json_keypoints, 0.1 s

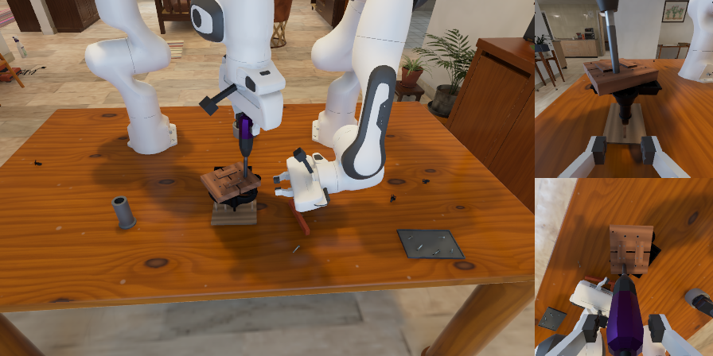R 478 6 317, -6 -5 -100, -85 -51 8, 52. L 454 88 103, 0 -99 -14, -100 0 0, 36. Camera 1118 3 669, -78 6 -63, 7 100 1
{"right": {"points": [485.3, 11.7, 437.0, 508.5, 24.0, 314.6, 447.3, -12.9, 320.2]}, "left": {"points": [453.8, 207.0, 120.1, 426.2, 88.0, 103.3, 482.1, 88.2, 103.5]}}

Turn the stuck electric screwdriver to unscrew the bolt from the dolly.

{"right": {"points": [484.4, 11.0, 433.0, 490.6, 13.0, 312.2, 463.6, -3.3, 314.7]}, "left": {"points": [460.7, 224.5, 120.8, 433.1, 104.6, 114.4, 488.9, 104.7, 114.3]}}
